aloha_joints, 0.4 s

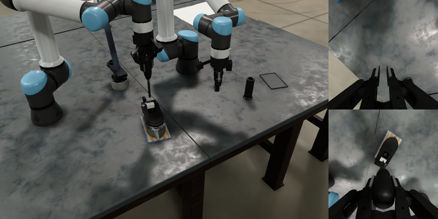R joints 41 3 94 98 91 26, 361 16 297, 1 -1 -100, 26 -97 1, 35. L joints 0 -1 118 117 90 55, 500 284 170, 0 -1 -100, -82 57 0, 16. Camera 1306 -400 865, -70 36 -62, 49 87 -5
[0.002, -0.020, 2.060, 2.036, 1.568, 0.963, 0.19, 0.716, 0.051, 1.649, 1.709, 1.581, 0.458, 0.42]

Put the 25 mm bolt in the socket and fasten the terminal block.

[0.001, -0.021, 2.060, 2.036, 1.568, 0.962, 0.19, 0.717, 0.051, 1.673, 1.732, 1.581, 0.458, 0.00]
